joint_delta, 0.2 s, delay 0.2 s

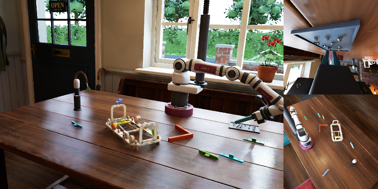R joints -81 86 37 -60 154 -59, 31 347 27, -22 -82 -53, 97 -26 0, 12. Camera 1375 488 471, -85 -46 -24, -49 87 3

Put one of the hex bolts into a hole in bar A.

R502523497475538468500
